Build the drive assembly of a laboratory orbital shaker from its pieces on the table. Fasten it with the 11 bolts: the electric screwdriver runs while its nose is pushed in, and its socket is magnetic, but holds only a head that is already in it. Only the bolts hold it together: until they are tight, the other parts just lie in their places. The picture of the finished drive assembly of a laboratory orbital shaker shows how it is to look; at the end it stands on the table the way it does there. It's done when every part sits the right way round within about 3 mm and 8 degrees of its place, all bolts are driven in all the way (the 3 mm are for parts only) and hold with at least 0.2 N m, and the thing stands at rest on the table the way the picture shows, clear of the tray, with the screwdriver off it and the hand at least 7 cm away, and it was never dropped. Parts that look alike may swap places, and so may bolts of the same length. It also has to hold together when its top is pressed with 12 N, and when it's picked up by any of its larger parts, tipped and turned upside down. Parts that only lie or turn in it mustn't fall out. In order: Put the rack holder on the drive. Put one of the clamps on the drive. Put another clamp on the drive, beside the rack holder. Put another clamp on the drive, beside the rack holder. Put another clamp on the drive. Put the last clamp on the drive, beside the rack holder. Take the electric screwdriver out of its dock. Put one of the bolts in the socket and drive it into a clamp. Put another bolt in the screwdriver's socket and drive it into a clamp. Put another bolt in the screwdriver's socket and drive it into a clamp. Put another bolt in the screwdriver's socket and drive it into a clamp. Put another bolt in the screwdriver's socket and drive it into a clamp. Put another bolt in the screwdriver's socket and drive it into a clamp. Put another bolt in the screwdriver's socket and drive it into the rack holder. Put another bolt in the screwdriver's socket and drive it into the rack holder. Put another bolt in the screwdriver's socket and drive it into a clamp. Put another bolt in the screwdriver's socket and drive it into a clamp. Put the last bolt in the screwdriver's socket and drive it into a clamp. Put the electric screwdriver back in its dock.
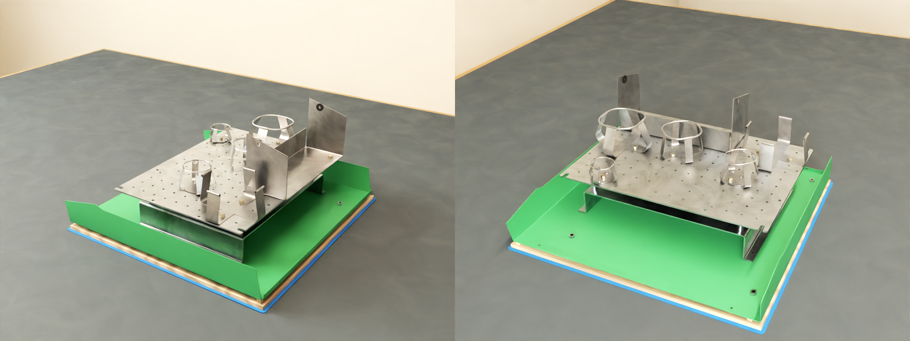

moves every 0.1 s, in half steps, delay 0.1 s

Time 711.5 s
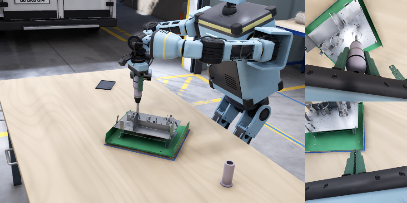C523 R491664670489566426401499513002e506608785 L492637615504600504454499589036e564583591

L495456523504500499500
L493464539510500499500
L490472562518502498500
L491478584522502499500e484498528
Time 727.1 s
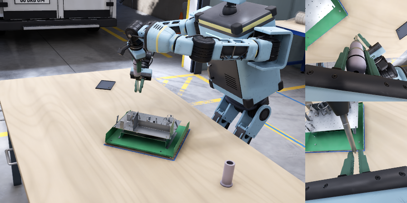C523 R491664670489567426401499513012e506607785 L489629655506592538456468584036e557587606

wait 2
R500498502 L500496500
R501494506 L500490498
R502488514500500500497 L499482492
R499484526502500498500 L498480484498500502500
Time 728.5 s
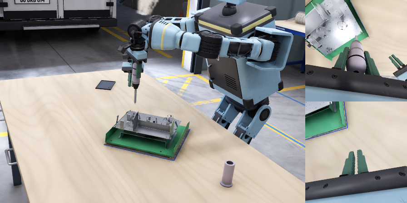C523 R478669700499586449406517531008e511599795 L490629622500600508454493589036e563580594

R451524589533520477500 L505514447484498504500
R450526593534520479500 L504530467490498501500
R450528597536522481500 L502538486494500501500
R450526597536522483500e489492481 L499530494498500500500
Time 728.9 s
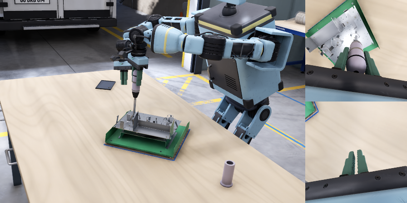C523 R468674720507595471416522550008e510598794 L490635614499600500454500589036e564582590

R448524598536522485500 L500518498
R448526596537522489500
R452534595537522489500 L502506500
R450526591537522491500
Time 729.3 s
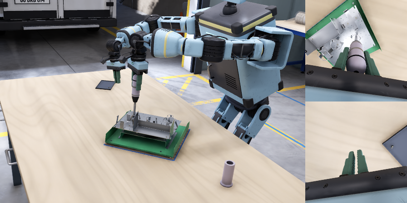C523 R457680741514599494428514568008e506599788 L490638614498600500454500589036e564583590

R451522589535520491500
R459520574529516494500
R469520553522512497500
R478524531514508500500
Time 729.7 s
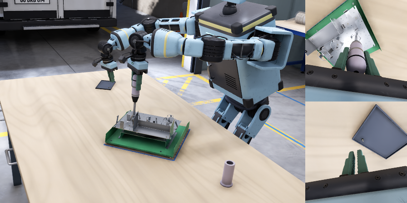C523 R448684757521597513438503578008e502602779 L490638614498600500454500589036e565583590

R488530516508504501500
R495528505
R498520500
hold
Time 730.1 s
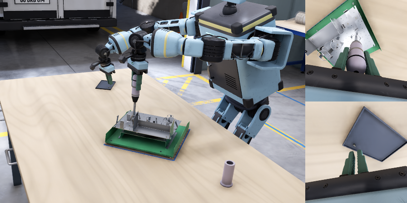C523 R446689759521597516439500579008e501605775 L490638614498600500454500589036e565583590

hold
hold
hold
hold
hold
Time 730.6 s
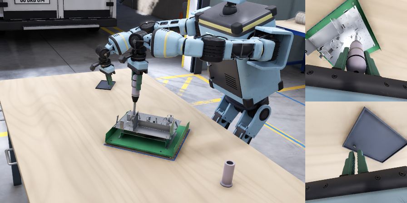C523 R446690759520597516439500579008e501605775 L490638614498600500454499589036e565583590

hold
hold
hold
hold
R500500500
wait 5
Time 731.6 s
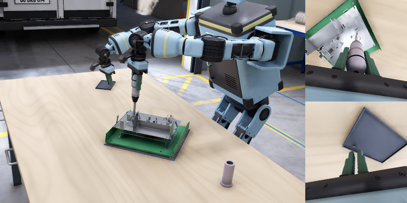C523 R446690759520597516439500579008e501605775 L490638614498600500454499589036e565583590

hold
hold
hold
hold
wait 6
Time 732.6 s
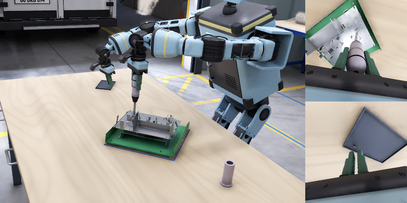C523 R446690759520597516439500579008e501605775 L490638614498600500454499589036e565583590

hold
R500504500 L498498500
R500510502 L496500499
R500514502 L496502499
R500514498 L498504498
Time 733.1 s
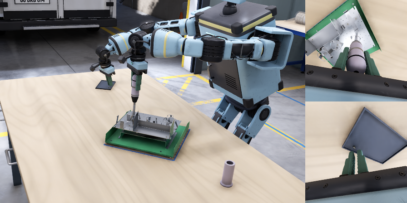C523 R446691759520597516439500579008e501606774 L489638613498600500454499589036e564583591

R500512498 L500504498
R502508498500500500503 L500502500
R502504500500500500503 L500500500
R500502500 L500500502
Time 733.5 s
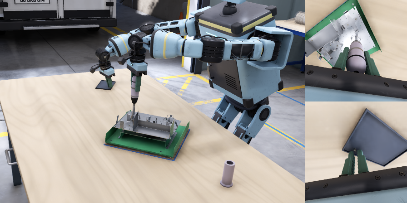C523 R447693759521597516439500579011e501607773 L489639613498600500454500589036e564584591

R500500500500500500496 L500502500
R500500500 L498500500
hold
R498500500
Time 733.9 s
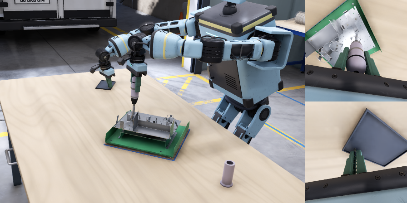C523 R446693759521597516439500579004e501608773 L489640613499600500454500589036e564584592

R496502499 L500498502
R494502497
R493502495
R495502495
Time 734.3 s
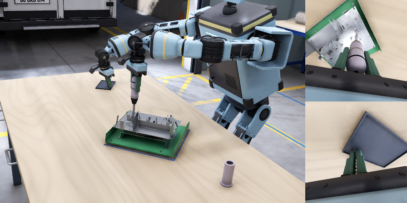C523 R445694758521597516439500579004e501608771 L489640614499600499454500589036e564584591

R496502497
R494502497
R496502497
R497502496
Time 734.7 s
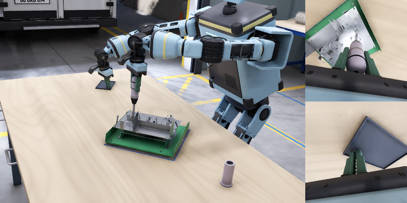C523 R444694757521597516439500579004e500609769 L489640613499600500454500589036e564584591

hold
R500502500
R500502500500500500495
hold
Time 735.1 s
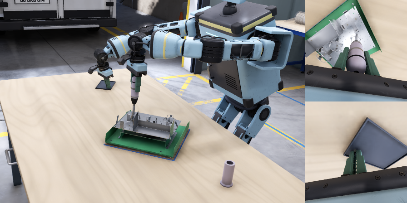C523 R444694757521597516439500579002e500609768 L489640614499600499454500589036e564584591

hold
hold
hold
hold
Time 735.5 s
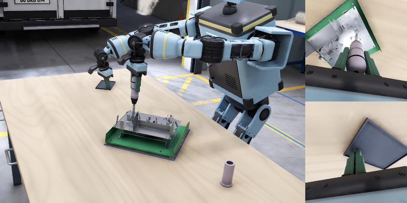C523 R444694757521597516439500579002e500609768 L489640614499600499454500589036e564584591

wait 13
R502500500
R502492500 L500500500
R502484498 L500502500
R505476493498498500500 L500506500
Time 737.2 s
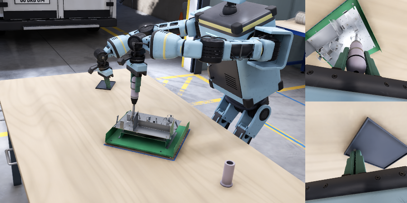C523 R444693757521597516439500579002e500608769 L489640613499600500454500589036e564584591

R512476480494494501500 L500508500
R517480463488492504500e504474534 L500514500
R525484444482488504500 L500516500
R537482429476484505500 L500514500
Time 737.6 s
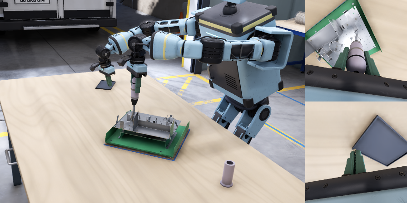C523 R448688749517598509434504575002e501603776 L489642613499600499454500589036e564585591

R545480415473482506500 L500514500
R550476407471480508500
R552474406471480508500
R552472406471480510500
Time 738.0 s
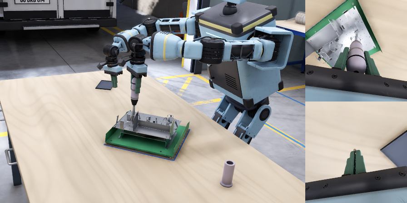C523 R459683730511599491423514563002e504601784 L489642614498600499454500589036e564585591

R554472406471480512500e509490519
R554472404471480512500
R552472406474480514500
R551472413474480516500
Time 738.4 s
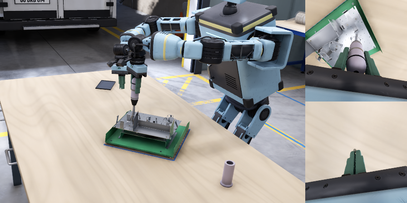C523 R470677710504596473413517547002e506600787 L489642613498600499454500589036e564585591

R549470415474480516500
R549470413474482518500
R550470409474482518500e492500487
R550470405474482520500
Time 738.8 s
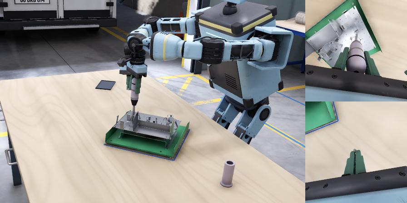C523 R481671691497589455406513531002e505600786 L489642614499600499454500589036e564585591

R545474409476484519500
R536478425480486515500
R529482442485490512500
R517486461491494509500
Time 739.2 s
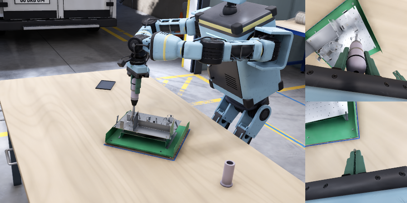C523 R490666674492581442402505520002e503603780 L489642613498600499454500589036e564586591

R511494476495496505500
R505498489
hold
hold
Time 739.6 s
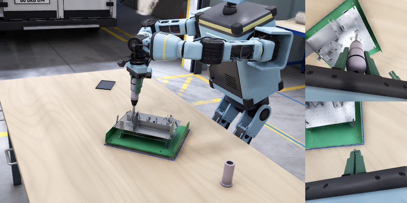C523 R491665671491579440402503518002e502604779 L489642613498600499454500589036e564586591

hold
hold
hold
hold
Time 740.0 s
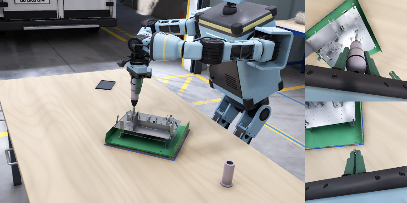C523 R491665671491579440402503518002e502604779 L489642613498600499453500588036e564586591

hold
hold
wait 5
L500504500
L500498500
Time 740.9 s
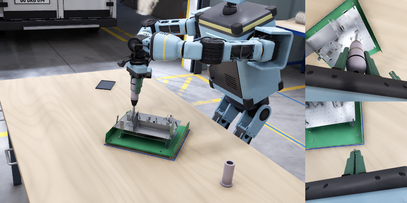C523 R491665671491579440402503518002e502604779 L489642613498600499454500589036e564585591

L502488500
L502474500
L503456504502500500500
L505448509502500500500
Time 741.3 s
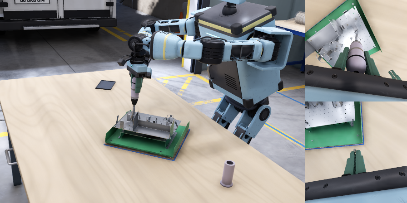C523 R491665671492579440402503518002e502603779 L489638613498600500454499589036e564583591

L503456522506500499500
L499464538512502498500e494482515
L496472563518502496500
L493476584524502497500
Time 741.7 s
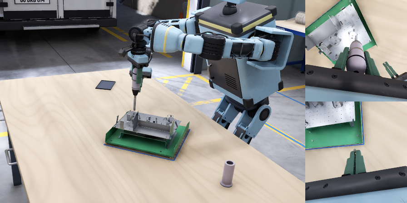C523 R491664671491579440402503518002e503603779 L490629620499600506454494589036e563580594

L493482598527504494500
L493476600529504494500
L494474594527502494500
L494480579526502497500e484502532
